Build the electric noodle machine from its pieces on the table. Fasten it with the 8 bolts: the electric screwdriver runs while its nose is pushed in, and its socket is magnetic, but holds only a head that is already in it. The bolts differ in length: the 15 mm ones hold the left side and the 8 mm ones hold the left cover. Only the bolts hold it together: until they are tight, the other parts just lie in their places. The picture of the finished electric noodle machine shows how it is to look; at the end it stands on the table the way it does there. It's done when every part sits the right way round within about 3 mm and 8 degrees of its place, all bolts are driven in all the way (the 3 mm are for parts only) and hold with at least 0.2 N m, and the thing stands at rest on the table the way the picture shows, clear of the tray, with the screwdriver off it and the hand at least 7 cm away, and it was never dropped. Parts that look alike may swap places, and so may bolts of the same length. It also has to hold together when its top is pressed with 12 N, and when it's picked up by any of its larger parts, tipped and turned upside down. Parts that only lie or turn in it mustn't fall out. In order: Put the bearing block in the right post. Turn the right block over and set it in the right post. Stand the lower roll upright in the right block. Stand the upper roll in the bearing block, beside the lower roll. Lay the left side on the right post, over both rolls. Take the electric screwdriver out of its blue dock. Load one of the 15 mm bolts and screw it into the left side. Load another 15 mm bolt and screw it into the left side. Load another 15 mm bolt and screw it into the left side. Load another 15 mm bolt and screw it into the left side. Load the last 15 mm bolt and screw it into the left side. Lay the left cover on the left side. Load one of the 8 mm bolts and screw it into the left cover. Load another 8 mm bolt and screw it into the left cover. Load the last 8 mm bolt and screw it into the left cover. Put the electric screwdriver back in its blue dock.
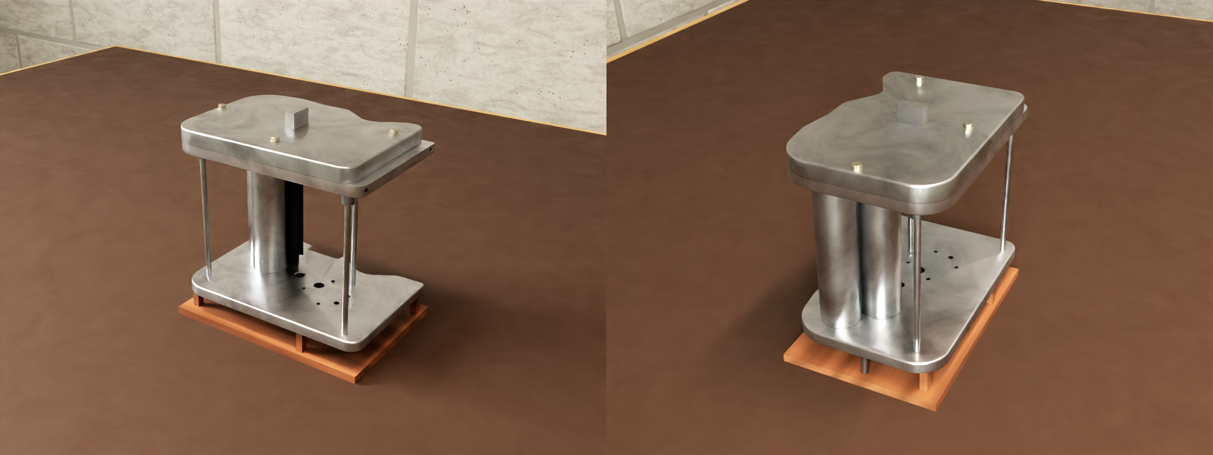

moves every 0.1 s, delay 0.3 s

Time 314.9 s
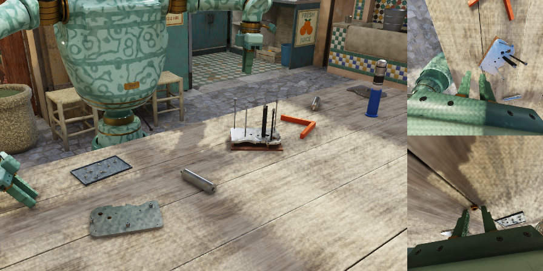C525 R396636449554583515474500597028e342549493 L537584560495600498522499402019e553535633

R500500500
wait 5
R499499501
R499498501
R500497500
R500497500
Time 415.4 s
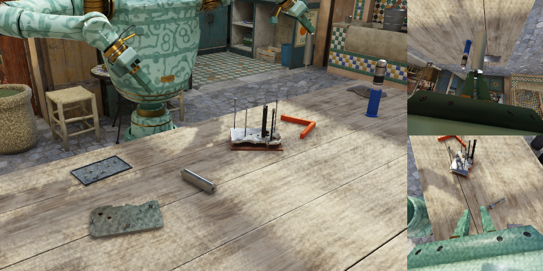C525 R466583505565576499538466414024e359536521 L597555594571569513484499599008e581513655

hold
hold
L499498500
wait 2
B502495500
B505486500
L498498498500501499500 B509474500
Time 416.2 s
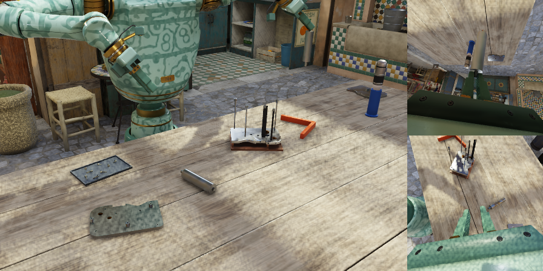C525 R466583505565576499538466414024e359536521 L596553593571570510487499599008e581513655

B513463500
L497497498500500500500 B516453500
B518446500
B520441500
B521439500
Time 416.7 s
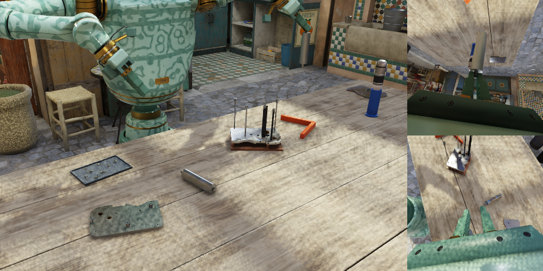C525 R458583494565576499538466414024e349536508 L589553583571569509488499599008e572513642

B521439500
B520442500
B518447501
B515455501
B512465500
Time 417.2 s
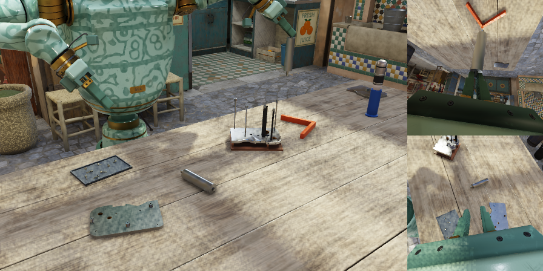C525 R438583467565576499538466414024e329536481 L569553555571570510488499599008e552513615

B508477499
B504489500
hold
hold
hold
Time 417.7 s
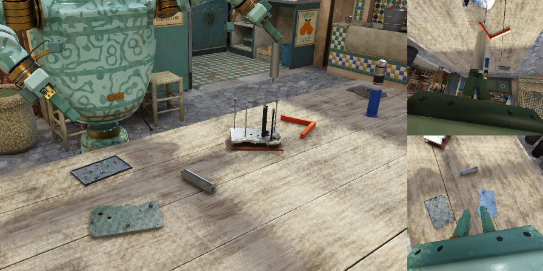C525 R426583451565576500538466414024e320536467 L557553539571570510488499599008e542513602

hold
hold
hold
hold
hold
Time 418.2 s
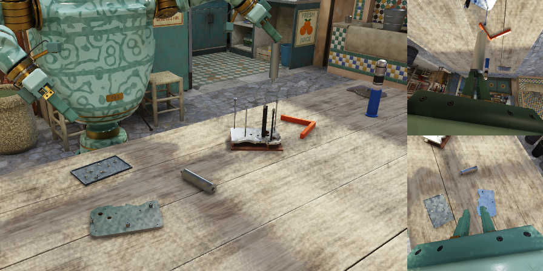C525 R427583451565576499538466414024e320536467 L557553539571570510487499599008e542513602

hold
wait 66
L497503499500504500500
L495509497500508500500
L494521497499511500500
L493533496499512500500
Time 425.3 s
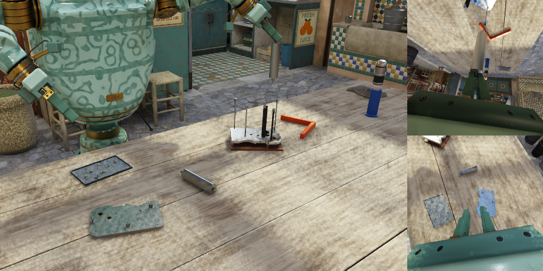C525 R427583451565576499538466414024e320536467 L557553540571570509488499599008e542514602

L495540497500509500500
L498541499
L499540499
L499539499
L498536499
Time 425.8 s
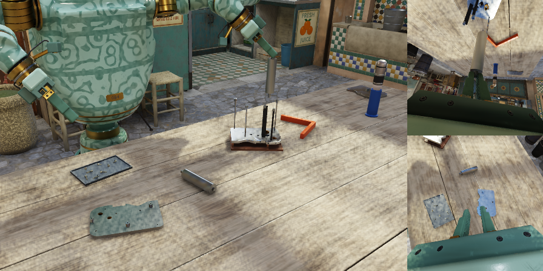C525 R427583451565576499538466414024e320536467 L555569537571570496505500600008e544526605

L498531500
L499523500
L499514500
L499508501
L499505501
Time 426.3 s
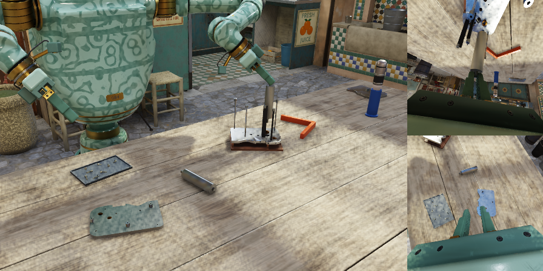C525 R427583451565576499538466414024e320536467 L555589537571570496505500600008e544534602

L499502500
L499499500
hold
hold
hold
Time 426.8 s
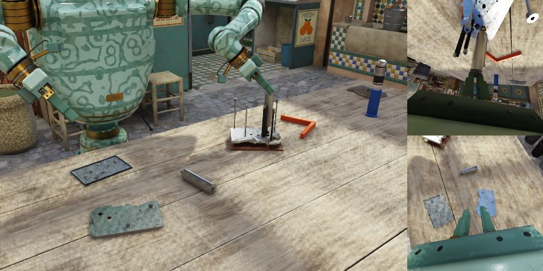C525 R427583451565576499538466414024e320536467 L555593537571570496505500600008e544536602

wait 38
L499499501
L499500501500500498500
L498501501
L498501500
L499501500
L499501500499500500500
L499500500498500500500
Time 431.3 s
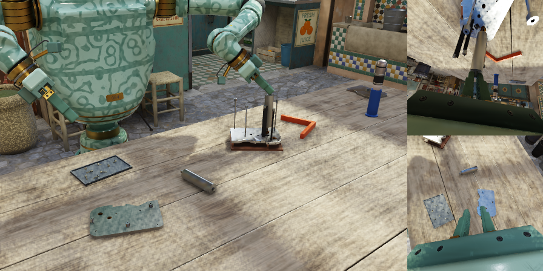C525 R427583451565576499538466414024e320536467 L554594537572569496505500600008e544536601

L499499499496500499500
L499498499496500499500
L498498499497500500500
L499498500497500500500
L499498500
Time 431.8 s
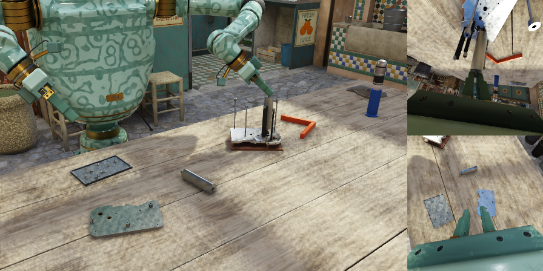C525 R427583451565576499538466414024e320536467 L554595536572569493505504600008e544537602

hold
hold
hold
hold
hold
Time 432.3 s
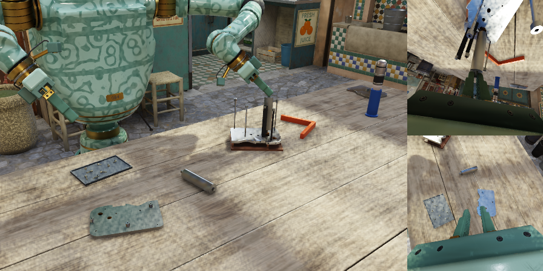C525 R427583451565576499538466414024e320536467 L554595536572569491505507600008e544537603

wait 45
L499498500500502499500
L500499498500504499500
L500500498500504499500
L499501499500502500500
L499501500500501500500
L499501500
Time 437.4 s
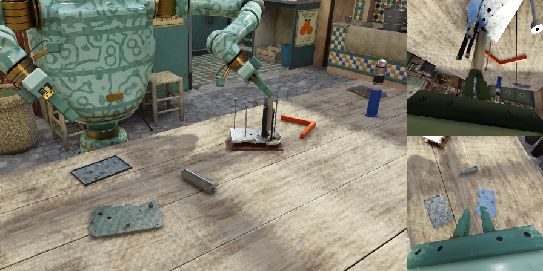C525 R427583451565576499538466414024e320536467 L554595535572568489509507599008e544537604

L499501499
L499500498
L499498498
L499498498
hold
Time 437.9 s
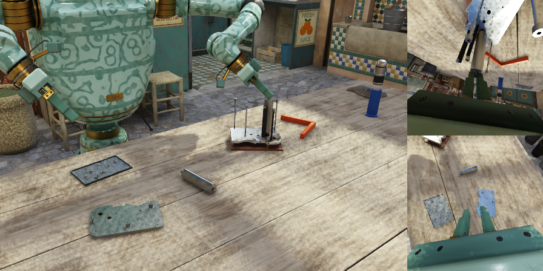C525 R427583451565576499538466414024e320536467 L554597535572569488510507599008e544538603

hold
hold
L499497501
hold
hold
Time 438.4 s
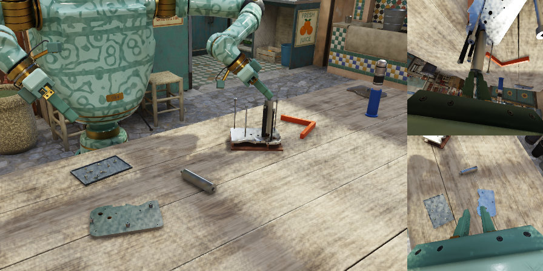C525 R427583451565576499538466414024e320536467 L554597534572569488510506599008e544538603

hold
hold
hold
hold
hold
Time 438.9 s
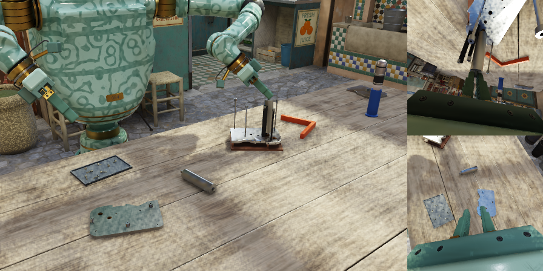C525 R427583451565576499538466414024e320536467 L554597534572569488510507599008e544538603

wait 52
L499498500500500499500
L498498500501501498500
L497498499501501497500
L496498499501501496500
L496498499501501496500
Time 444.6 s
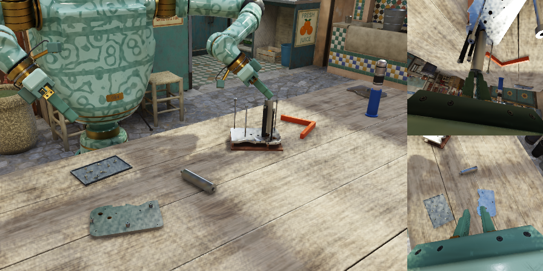C525 R427583451565576499538466414024e320536467 L554597534572568488510506599008e544538602

L496498499501502497500
L497498499501502497500
L497498500
L498498500500500498500
hold
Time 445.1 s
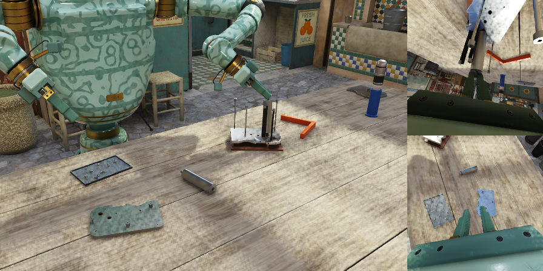C525 R427583451565576499538466414024e320536467 L552597533576564488513503599008e544539600

L499499500
hold
L500499501
hold
hold
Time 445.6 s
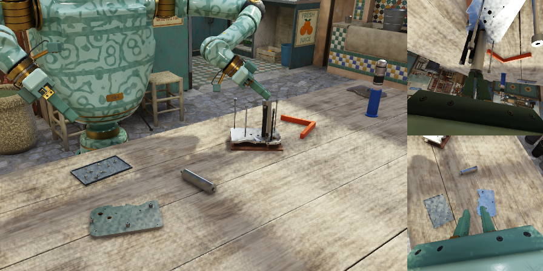C525 R427583451565576499538466414024e320536467 L552597533577563488514503599008e544540599

L499498500
hold
L498498500
hold
hold
hold
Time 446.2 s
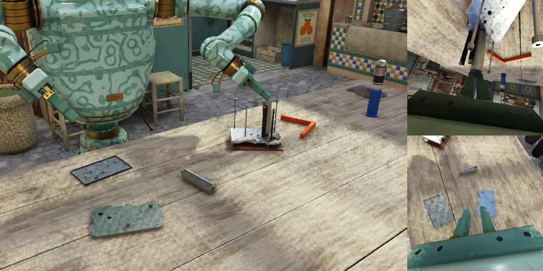C525 R427583451565576499538466414024e320536467 L552597533577563488514503599008e544540599

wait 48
L500498500500500500500
L501498500501500501500
L503498499501500502500
L503498498502500503500
L503498498502500503500
L503498498502500502500
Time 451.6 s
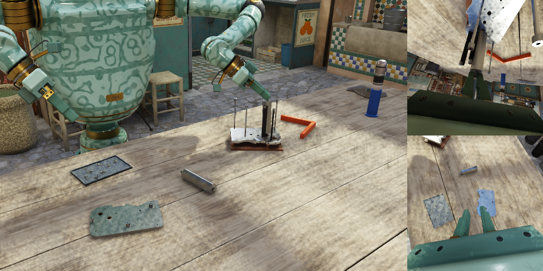C525 R427583451565576499538466414024e320536467 L553597533575565489514502599008e544539599

L502500499501500502500
L501502500
L500503501
L500503500
L499502500
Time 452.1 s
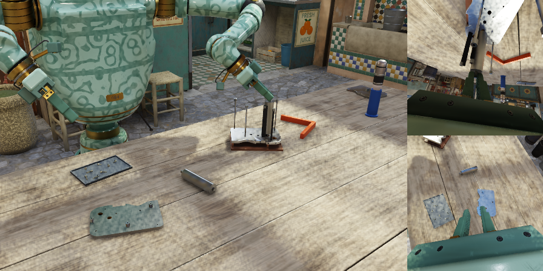C525 R427583451565576499538466414024e320536467 L554598532572569491513500599008e544539599

L499503500
L499503500
hold
L499498501
hold
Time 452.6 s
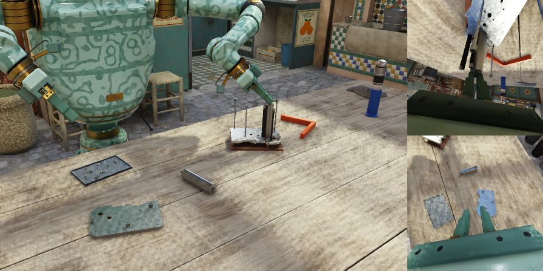C525 R427583451565576499538466414024e320536467 L554600532572568491513500599008e544540598

hold
hold
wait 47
L500500500500500500514
L500500500500500500510
hold
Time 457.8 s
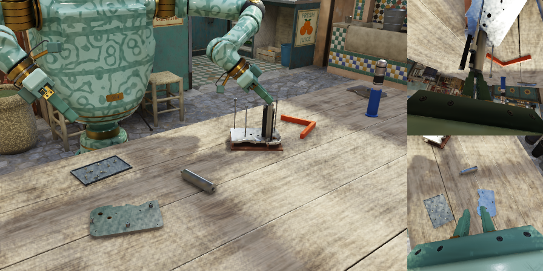C525 R427583451565576499538466414024e320536467 L554600532572569490513500599008e544540599

hold
hold
hold
hold
hold
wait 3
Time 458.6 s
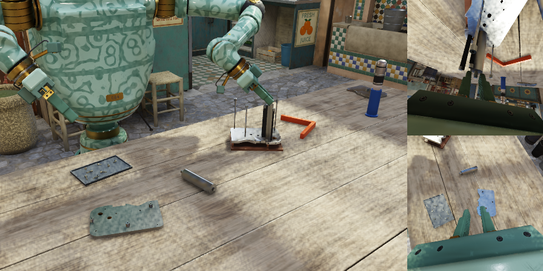C525 R427583451565576499538466414024e320536467 L554600532572569491513500599018e544540598

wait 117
L499495501
L497488501
L493481499500501500500
L487478495501502501500
L479480488502504502500
L470487480502506503512
L462494473502508504500
L457499468502510505500
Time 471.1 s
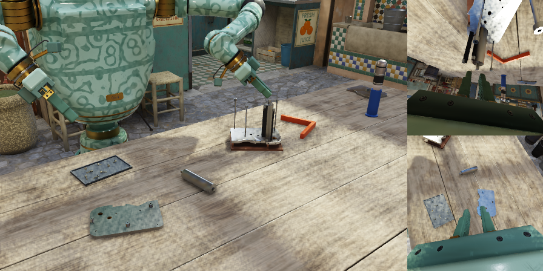C525 R427583451565576499538466414024e320536467 L549591530571570489517499599018e544536596

L454505466503512505500
L454510467503512505500
L454514467502513505500
L456517467501513505500
L457522467501513504500
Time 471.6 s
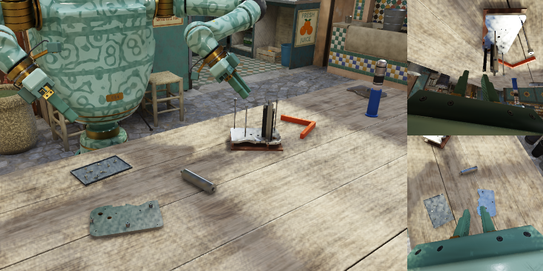C525 R427583451565576499538466414024e320536467 L526592513562576480535496594030e540536575

L459527468500513504500
L460530469500513504500
L461531471500513503500
L463533472499513503500
L465534474499513503500
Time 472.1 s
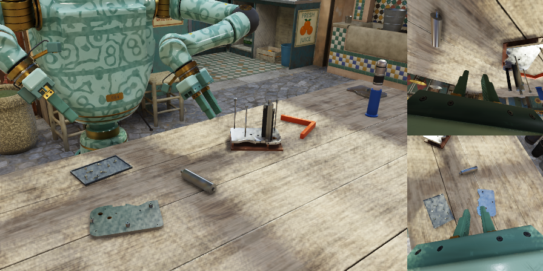C525 R427583451565576499538466414024e320536467 L505603498552580470554497584030e530546557

L472532478499511502500
L479527482499508501500
L487526487499506501500
L494526490499504501500
L499524494
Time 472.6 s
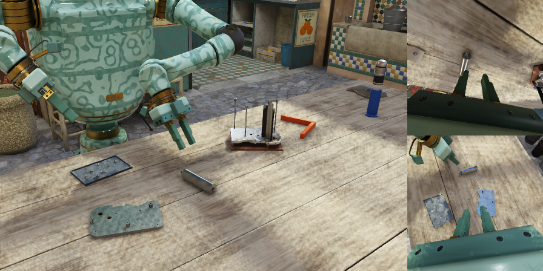C525 R427583451565576499538466414024e320536467 L487620484541582461570499571030e519559548

L502520497499501500500
L503515499
L503510499
L502506499
L501504500
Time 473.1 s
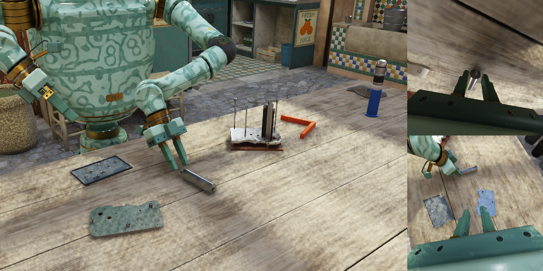C525 R427583451565576499538466414024e320536467 L485633480539582458574500568030e515564548

L500502500
hold
hold
hold
hold
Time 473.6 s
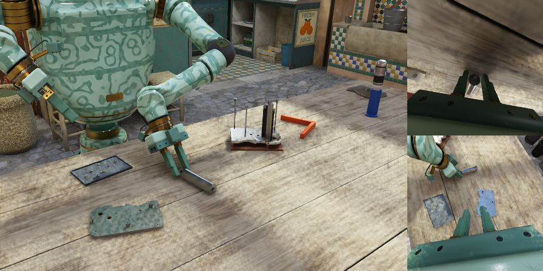C525 R427583451565576499538466414024e320536467 L486635480538582458574500568030e514565548

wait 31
L500500501500500500470
hold
hold
hold
hold
hold
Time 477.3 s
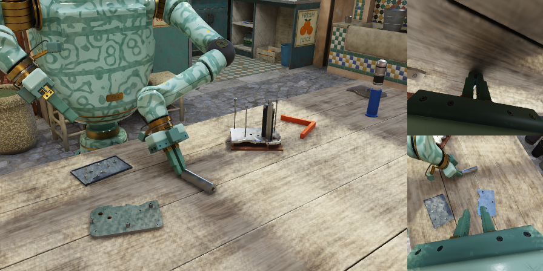C525 R427583451565576499538466414024e320536467 L486635480539582458574500568008e514565548

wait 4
L500498500501500501500
L500496501503500503500
L500490501505500506500
L500484501509500509500
L500478500512499511500
L501477498513498513500
L501477496513497513500
L501478495513496513500
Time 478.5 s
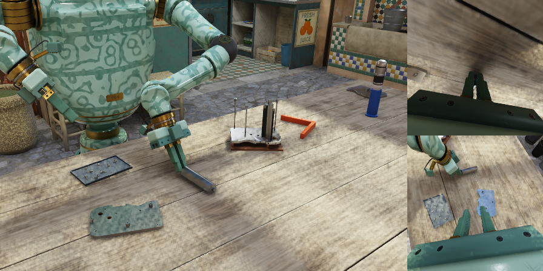C525 R427583451565576499538466414024e320536467 L486631480529590468574501568008e517560548

L501479494512494514500
L501481494511493514500
L501483494511492514500
L502483493511491514500
L502484493510490513500
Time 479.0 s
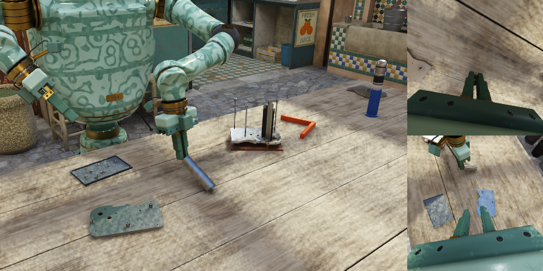C525 R427583451565576499538466414024e320536467 L486620478505600493568502573008e516553544

L502486493508489513500
L503487492507489513500
L505489492507488513500
L505490493506487512500
L505490494505486511500
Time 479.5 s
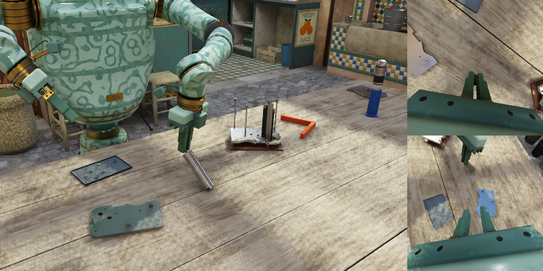C525 R427583451565576499538466414024e320536467 L487612474479597510553503585008e510550538

L505490495504486511500
L506491495503486512500
L506492496503486511500
L506493496502486510500
L506493497501485510500
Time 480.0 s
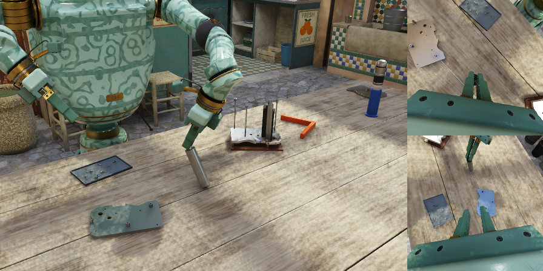C525 R427583451565576499538466414024e320536467 L490608470454588512530503595008e505549534

L506494498501485510500
L507495499500486509500e514512513
L506495499499486509500
L506496500499486509500
L504496500500487508500
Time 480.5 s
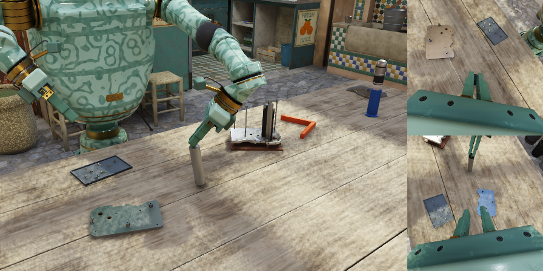C525 R427583451565576499538466414024e320536467 L493605468436577500503503600008e508552537

L503496500500490507500
L502496500499493505500
L502497500499495503500
L501498501500497502500
L500498501500499502500
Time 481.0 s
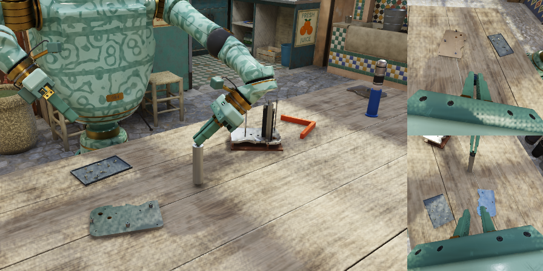C525 R427583451565576499538466414024e320536467 L496604467428567483479503598008e516558545

hold
L500498501
hold
hold
hold
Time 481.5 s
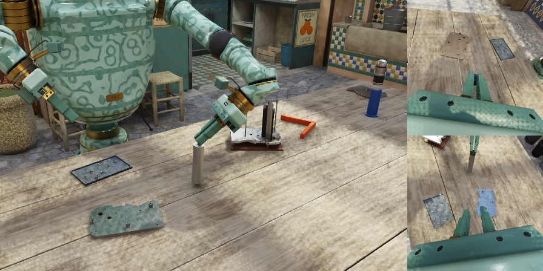C525 R427583451565576499538466414024e320536467 L496604467427565481477502597008e516559546

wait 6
L500498501500499501500
hold
L500498501
hold
hold
hold
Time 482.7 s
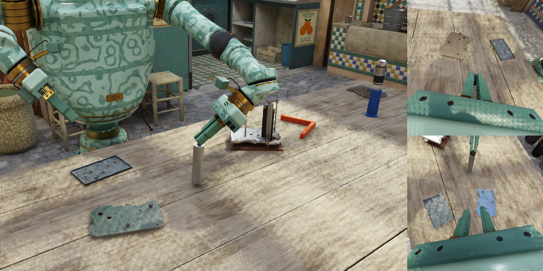C525 R427583451565576499538466414024e320536467 L496604467427565480476502597008e516559546

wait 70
L500494501
L500487501
L503478503499499500500
L508470508500496500500
L515468514500492500500
L522470520500489501500
L529474524501487501500e529492541
L534476528501484501500
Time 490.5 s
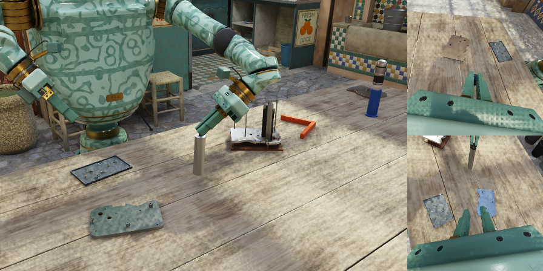C525 R427583451565576500538466414024e320536467 L499594469428566478472502596008e524556554

L537478531501482500500
L539479535501481500500
L540480536501481500500
L539480535501481500500
L539480534501481500500
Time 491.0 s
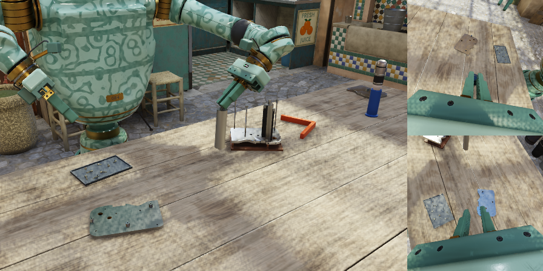C525 R427583451565576500538466414024e320536467 L516582483437566459446501584008e538553579

L539481534501481500500
L540480535501482500500e502482544
L540480536500482500500
L540480537500481500500
L539484537501481500500
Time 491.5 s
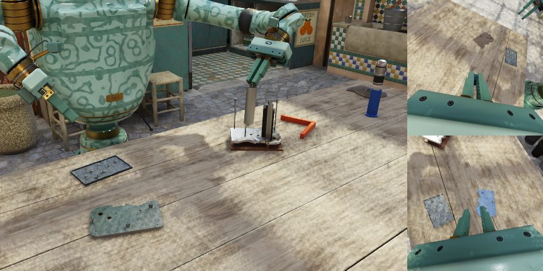C525 R427583451565576500538466414024e320536467 L537573501456568441420499560008e543546604

L537487536501482500500
L533493533501483499500
L525502526501486499500
L513515515500492500500
L503527507
